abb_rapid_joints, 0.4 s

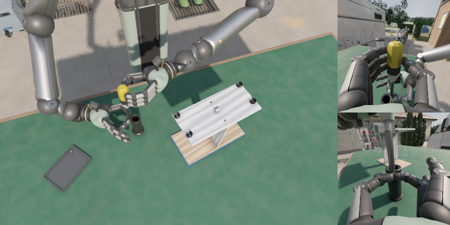R joints -2 34 -10 62 -67 47 76, 434 -217 852, 46 89 2, 89 -46 0, 0, tips 0 -9 128, 23 78 145, 0 5 130, -23 77 145. L joints 31 24 -81 99 7 6 124, 431 -210 1010, 30 -95 1, -95 -30 -1, 27, tips 0 24 145, 23 -20 146, 0 -20 146, -23 -20 147. Torso joints 841. Base. Camera 863 -233 1634, -46 18 -87, 33 94 2
T_ROB_R: MoveAbsJ [-2.4,33.8,-9.9,62.5,-66.7,47.4,75.6], vmax, fine, tool0;
T_ROB_R: g_MoveTo 0.0;
T_ROB_R: Set_thumb [0.0,-8.8,128.3];
T_ROB_R: Set_index [23.0,77.5,145.1];
T_ROB_R: Set_middle [0.0,5.4,129.6];
T_ROB_R: Set_ring [-23.0,77.4,145.1];
T_ROB_L: MoveAbsJ [30.7,23.8,-81.0,99.1,6.7,5.7,124.1], vmax, fine, tool0;
T_ROB_L: g_MoveTo 26.6;
T_ROB_L: Set_thumb [0.0,24.1,144.6];
T_ROB_L: Set_index [23.0,-20.4,146.1];
T_ROB_L: Set_middle [0.0,-20.2,146.2];
T_ROB_L: Set_ring [-23.0,-19.9,146.9];
Set_torso [841.4];
Set_base [0.0,0.0,0.0];

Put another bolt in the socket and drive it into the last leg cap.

T_ROB_R: MoveAbsJ [-2.4,33.8,-9.8,62.6,-66.7,47.3,75.8], vmax, fine, tool0;
T_ROB_R: Set_thumb [0.0,-5.1,126.7];
T_ROB_R: Set_index [23.0,77.2,145.2];
T_ROB_R: Set_middle [0.0,-1.5,124.7];
T_ROB_R: Set_ring [-23.0,77.3,145.1];
T_ROB_L: MoveAbsJ [30.5,23.8,-81.0,98.7,6.7,5.9,124.1], vmax, fine, tool0;
T_ROB_L: g_MoveTo 11.5;
T_ROB_L: Set_thumb [0.0,-0.3,134.8];
T_ROB_L: Set_index [23.0,-7.4,142.0];
T_ROB_L: Set_middle [0.0,-7.1,142.1];
T_ROB_L: Set_ring [-23.0,-6.3,141.8];
